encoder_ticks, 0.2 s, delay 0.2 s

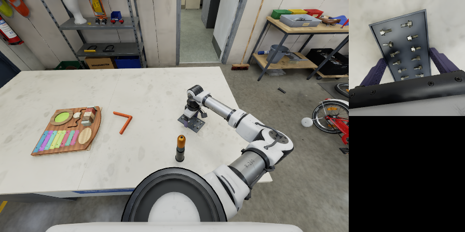R joints 65 78 -99 103 -103 84 170, 720 -104 14, 0 -1 -100, -76 65 -1, 96. Torso joints 639. Base. Head 0 52. Camera 245 0 663, 62 0 -79, 0 -100 0
2784,2941,925,3215,871,3007,3984,96,639,0,0,2048,2048,2639

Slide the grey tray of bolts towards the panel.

2787,2867,981,3225,816,3075,4008,86,639,0,0,2048,2047,2639
